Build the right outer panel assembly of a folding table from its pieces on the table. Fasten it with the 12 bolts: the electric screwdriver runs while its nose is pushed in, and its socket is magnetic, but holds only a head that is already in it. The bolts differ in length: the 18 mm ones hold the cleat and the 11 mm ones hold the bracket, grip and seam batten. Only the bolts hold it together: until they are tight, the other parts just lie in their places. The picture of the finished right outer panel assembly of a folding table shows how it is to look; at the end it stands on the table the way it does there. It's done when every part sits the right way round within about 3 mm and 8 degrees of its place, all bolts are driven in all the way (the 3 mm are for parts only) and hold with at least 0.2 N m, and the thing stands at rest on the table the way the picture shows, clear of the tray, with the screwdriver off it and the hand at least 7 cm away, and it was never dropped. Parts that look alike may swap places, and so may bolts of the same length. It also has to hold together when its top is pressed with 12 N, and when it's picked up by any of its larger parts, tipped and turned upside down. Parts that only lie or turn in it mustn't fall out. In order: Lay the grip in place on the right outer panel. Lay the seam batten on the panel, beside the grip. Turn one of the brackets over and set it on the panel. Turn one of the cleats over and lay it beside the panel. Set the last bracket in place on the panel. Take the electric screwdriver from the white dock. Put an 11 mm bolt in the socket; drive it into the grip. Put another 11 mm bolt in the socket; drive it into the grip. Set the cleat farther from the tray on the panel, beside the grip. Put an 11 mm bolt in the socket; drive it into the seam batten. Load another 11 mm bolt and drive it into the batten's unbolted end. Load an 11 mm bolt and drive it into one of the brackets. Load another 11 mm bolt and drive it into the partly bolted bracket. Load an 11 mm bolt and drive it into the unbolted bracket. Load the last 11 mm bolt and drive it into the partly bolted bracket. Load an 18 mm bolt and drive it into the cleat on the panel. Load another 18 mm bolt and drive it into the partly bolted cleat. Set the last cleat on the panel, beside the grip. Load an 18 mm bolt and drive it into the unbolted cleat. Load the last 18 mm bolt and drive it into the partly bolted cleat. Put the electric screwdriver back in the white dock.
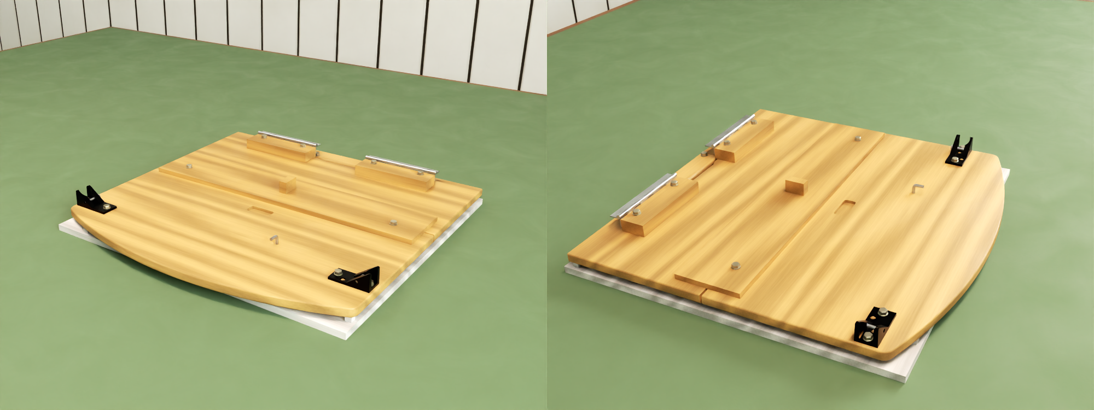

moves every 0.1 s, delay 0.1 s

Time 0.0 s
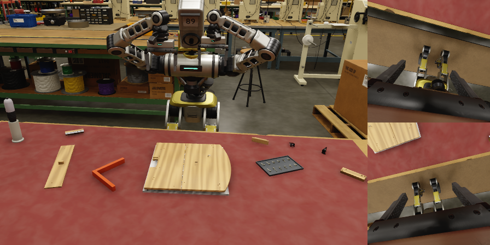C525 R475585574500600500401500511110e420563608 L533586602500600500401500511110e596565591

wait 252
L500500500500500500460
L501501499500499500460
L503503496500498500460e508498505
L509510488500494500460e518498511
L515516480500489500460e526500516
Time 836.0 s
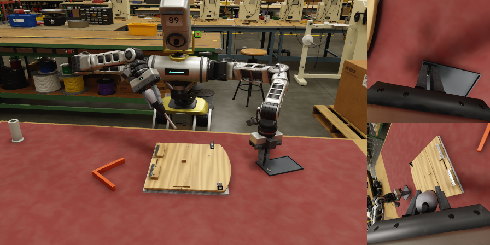C525 R474603514543576451420557519033e389579573 L575655494500600500594500534009e601586560

L500501500500500500497
hold
hold
hold
hold
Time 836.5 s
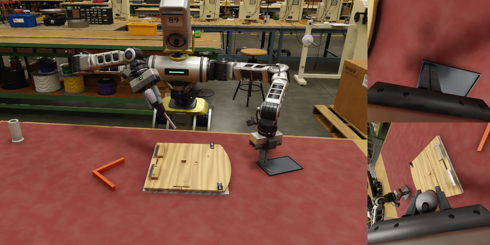C525 R474603514543576451420557519033e389579573 L575655494500600500594500534000e601586560

hold
L500501500500500500509
hold
hold
hold
hold
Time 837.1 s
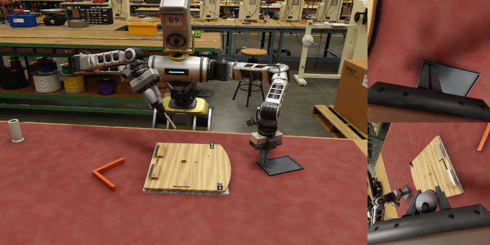C525 R474603514543576451420557519033e389579573 L576655494500600500594500534002e601586560

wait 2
L499500500500500500490
L500498500
L500492500
L500480500
L496471501500503501500
L489467504500509504500
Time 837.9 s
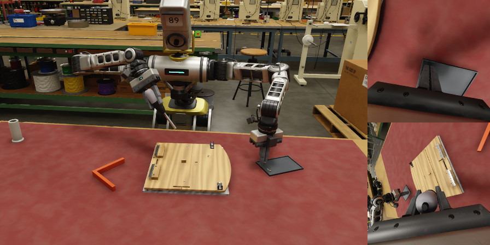C525 R474603514543576451420557519033e389579573 L576651494500600500594500534001e601585560

L478471507500517508500
L464481510498528514500
L452491513496537518500
L444496516493542521500e503506502
L441497517490542522500
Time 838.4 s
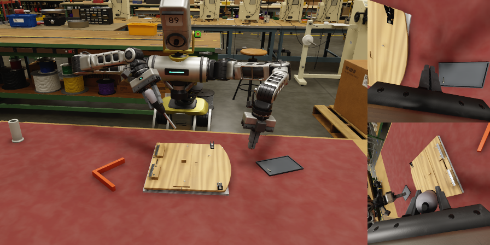C525 R474603514543576451420557519033e389579573 L560638498481598500598519494001e603583562

L442498517487541522500
L443497515483539522500
L442496514479538523500
L442495514477538524500
L443496514475535524500e495516494
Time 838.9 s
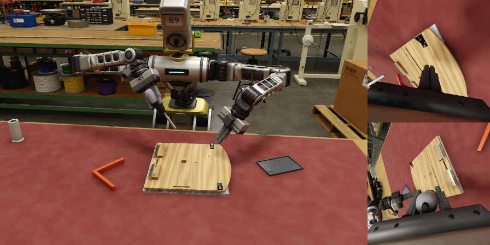C525 R474603514543576451420557519033e389579573 L529637506446584503553537423001e603590561

L446497514474530522500
L448496515474526520500
L454496513478520517500
L467497508487511511500
L480499504494504505500
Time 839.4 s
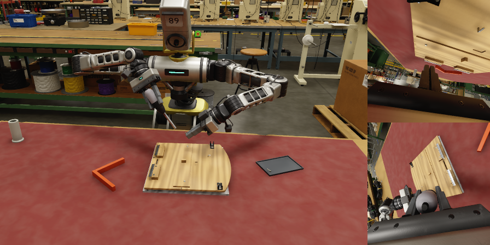C525 R474603514543576451420557519033e389579573 L501634513421561506495503400001e599599557

L490500502
hold
hold
L500500500
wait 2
L500500500500501500500
hold
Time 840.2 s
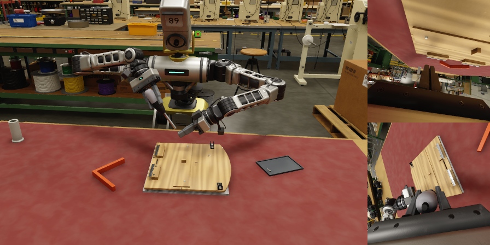C525 R474603514543576451420557519033e389579573 L495634514418557505491497400001e597600555

hold
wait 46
L500499500
L498496501
L497493501
L496492502
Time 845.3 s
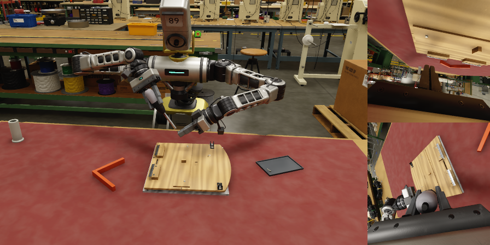C525 R474603514543576451420557519033e389579573 L495633514418557506490497400001e597600555

L496493502
L497495501
L498497501
L498498500
L497499500
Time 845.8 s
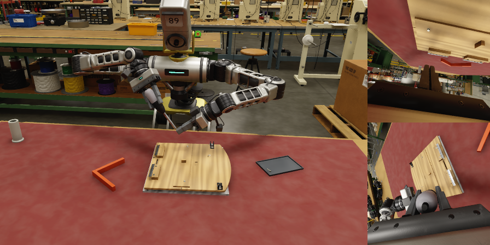C525 R474603514543576451420557519033e389579573 L493631514419558506490497400001e596599554

hold
L498500500
hold
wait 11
L500498501500500500500
L500498500500500497500
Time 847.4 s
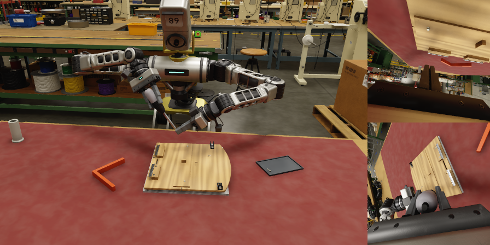C525 R474603514542576451420557520033e389579573 L493631514418558506490497401001e595599554

L500498500499500494500
R501500500498498500500 L499498500500501493500
R502500500496494500500 L500498501502504493500
R502500500493490501500 L499498500504507495500
R502500499491486501500 L499499500506510498500
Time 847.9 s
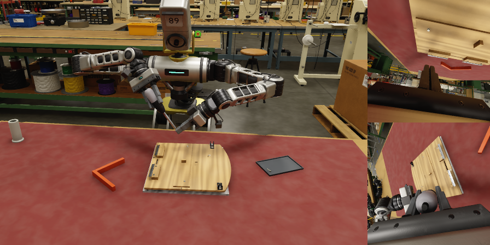C525 R474603514544575451419557515033e388579573 L493630514425566509488499401001e593595552

R502500499490485501500 L499500501508511499500e484501490
R503500500489484501500 L499499502508511499500
R502499500489484501500 L499498502507511500500
R502500500490485501500 L499499501508511500500
R502499500489485501500 L499499501508511499500
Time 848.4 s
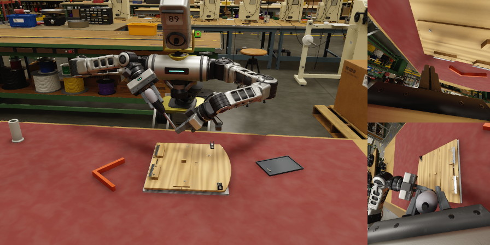C525 R475603514556567451419555482033e384584576 L493630515431565531470512406001e584596546

R503499501489485502500 L499499501507511499500
R503499500490486501500 L499499501507511499500
R502499500492488501500 L499499501507510500500
R501500500495492500500 L498499501504506500500
L499499501
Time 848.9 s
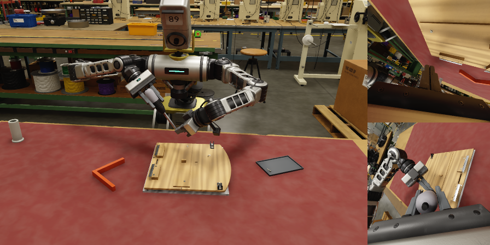C525 R476602514567560456426547452033e382588577 L493630515440561552452525416001e573597541

hold
hold
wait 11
L499499501500500501515
L499499501500500501512
hold
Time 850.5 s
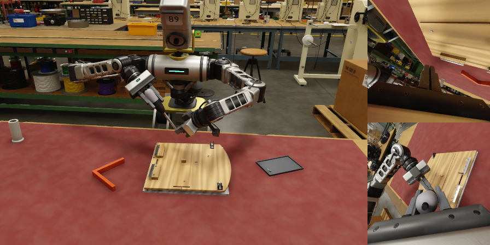C525 R476602514568559457427546449033e382589578 L493630515441561553451526417004e572597541

hold
hold
hold
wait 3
L502500498
L506499496
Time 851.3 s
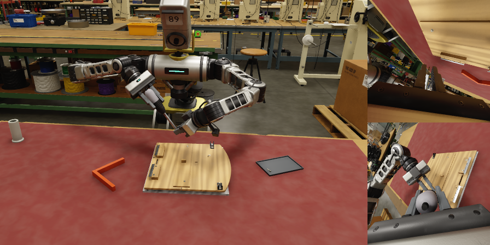C525 R476602514568559456427546449033e382589578 L493630515441560553451525417014e572597541

L511497493
L516494490
R500499500500500501500 L513494491
R500500498500501502500 L507497495500500499496
R501503491502502509500 L507497496501499498500
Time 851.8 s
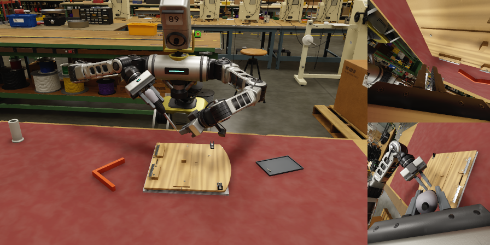C525 R476602514568559456427546449033e382589577 L498628511440560553451525417014e572597541

R501506482504504519500 L513494492501498496500
R502509474505506527500 L524496487503492490500
R502511469506507532500 L535501484505486482500
R501512473506506529500 L545507483506479475500
R501512482505504521500 L550510482507474471500
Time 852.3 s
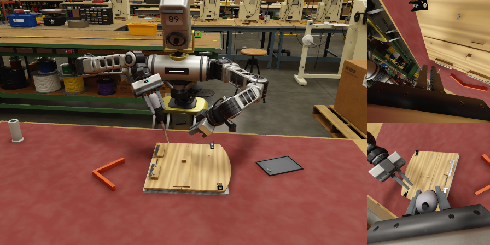C525 R477606503537583457411518458033e398578565 L509627506445567550466536413009e574593542

R499510490503502512500 L551511483506470470500
R499506496501501505500 L552513483505468470500e517484509
L554513483503466471500
L556512482501463472500
R500500500 L557511482500462475500
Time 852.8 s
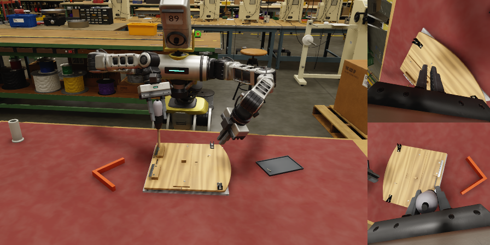C525 R477611498517590460408500462033e410573560 L537633497464587532539545420009e584585546

L556509481498462477500
L553509481496462479500
L551510481494462481500
L547512483493465484500e510495508
L540516487493470487500
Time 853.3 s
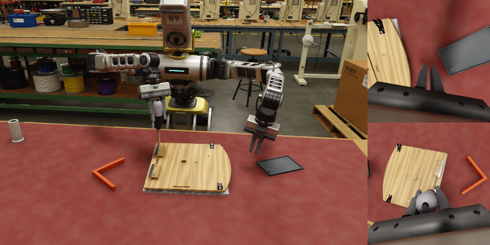C525 R477611498517590460408500462033e410573560 L567639487488599510594515470009e591582551

L527519492494480491500
L514522497497490496500
L505517499
L501510500499499499500
L500503500
